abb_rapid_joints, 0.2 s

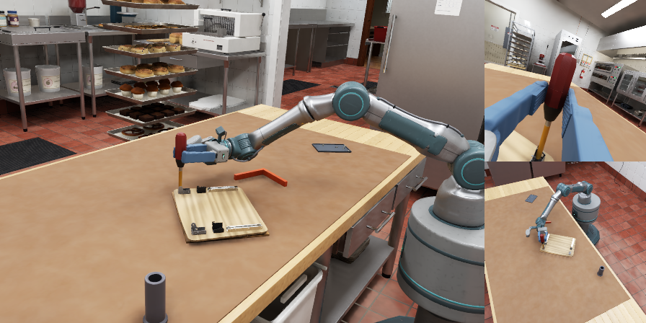R joints -23 62 65 122 61 42, 761 505 145, 32 94 8, 95 -32 0, 30. Torso joints 6. Base. Camera -102 1409 609, 53 -77 -36, -81 -59 7
MoveAbsJ [-22.8,62.5,64.9,122.5,61.2,42.1], vmax, fine, tool0;
g_MoveTo 30.4;
Set_torso [6.2];
Set_base [0.0,0.0,0.0];

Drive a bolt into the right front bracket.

MoveAbsJ [-22.7,62.7,65.1,122.7,61.5,41.7], vmax, fine, tool0;
g_MoveTo 0.4;
